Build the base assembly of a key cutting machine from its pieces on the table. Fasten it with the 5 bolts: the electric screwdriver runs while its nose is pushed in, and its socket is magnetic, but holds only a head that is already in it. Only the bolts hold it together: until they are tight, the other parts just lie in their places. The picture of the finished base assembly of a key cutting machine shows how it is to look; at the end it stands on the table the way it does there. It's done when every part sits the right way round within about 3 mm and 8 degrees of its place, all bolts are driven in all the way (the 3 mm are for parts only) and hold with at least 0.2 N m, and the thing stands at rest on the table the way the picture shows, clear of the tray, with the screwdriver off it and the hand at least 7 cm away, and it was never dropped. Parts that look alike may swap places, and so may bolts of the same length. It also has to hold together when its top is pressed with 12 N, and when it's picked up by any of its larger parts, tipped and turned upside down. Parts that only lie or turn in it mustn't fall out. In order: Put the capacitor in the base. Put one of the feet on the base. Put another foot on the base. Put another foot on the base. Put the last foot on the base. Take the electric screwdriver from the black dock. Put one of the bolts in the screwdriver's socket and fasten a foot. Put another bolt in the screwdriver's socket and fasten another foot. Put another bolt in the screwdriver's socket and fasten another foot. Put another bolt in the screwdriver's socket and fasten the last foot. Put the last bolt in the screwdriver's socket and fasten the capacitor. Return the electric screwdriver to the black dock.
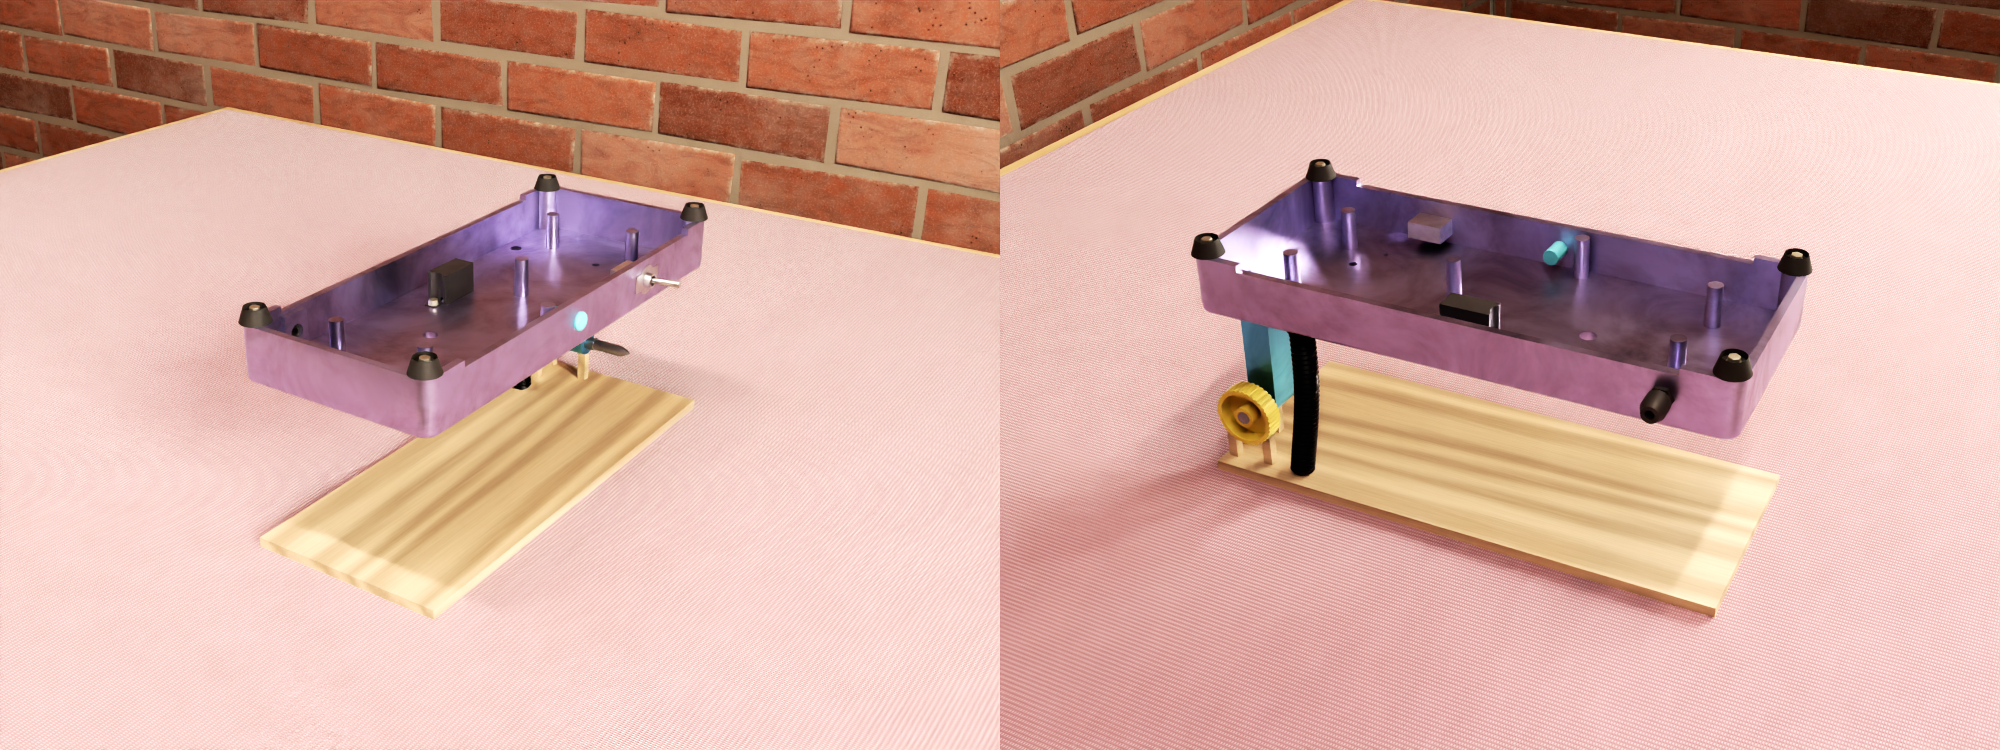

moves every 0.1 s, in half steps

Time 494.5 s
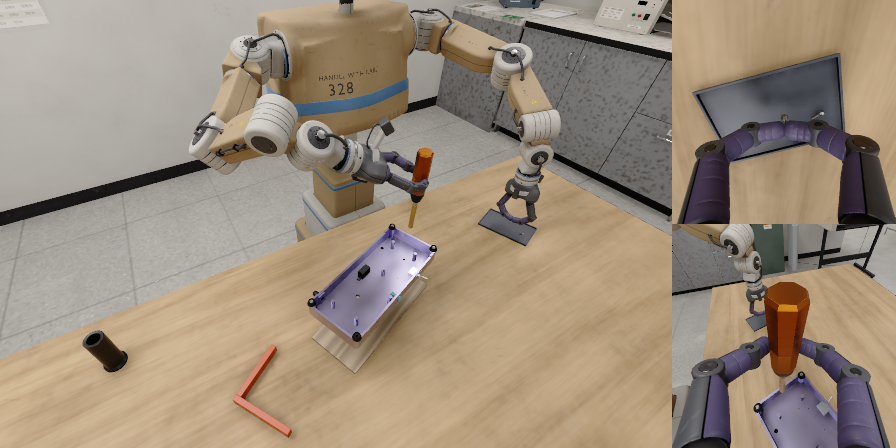C543 R545594391588542522521507403022t500481645i500519646e441583404 L632670440508600494561491421000t500508629i500494630e617574490

R602496535505504497500 L497490491489478503500
R600496535505504497500 L499490491487476502500
R591500536505504497500 L497490491487474502500
R579506547507504498500 L497490489489474503500
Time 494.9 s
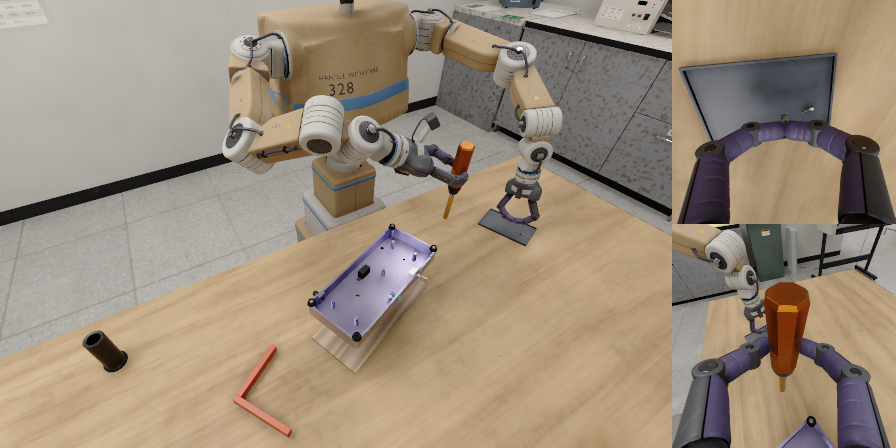C543 R566594398589541522520511403022t500481645i500519646e457584405 L631669437508599487573485434000t500508629i500494630e620574493

R567514559507504498500 L497490489488476505500
R549524568505504497500 L497488489486476504500
R534530572505504497500 L497488489486476504500
R519532559 L495488488488476505500
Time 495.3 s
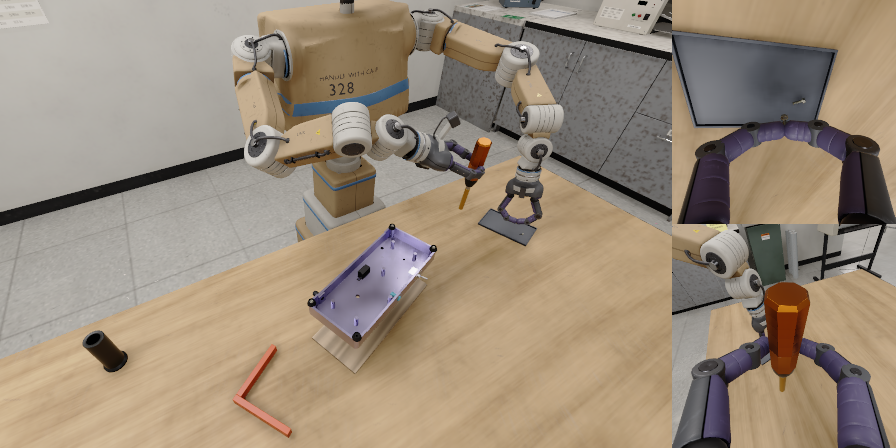C543 R577599410589539522517515403022t500481645i500519646e464591409 L631667434508598480584482449000t500508629i500494630e623575496

R511532544503502497500 L496490486488474505500
R505524523 L496490486486474506500
R501514511 L496490486486474506500
R499504504502500501500 L496490486485472508500
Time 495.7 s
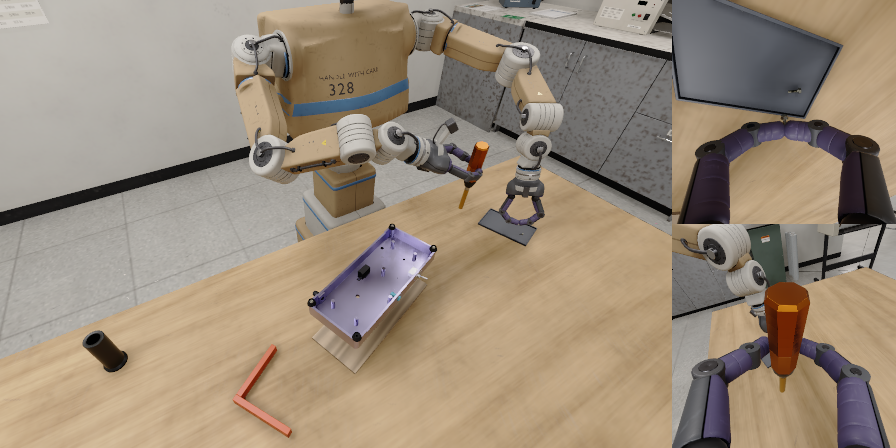C543 R580605416590538521517516403022t500481645i500519646e465597412 L630666431509596472593482467000t500508629i500494630e625576499

L496490486485472508500
R496496501500500500500 L497488484484472510500
L497488482484472510500
L497488484484472510500
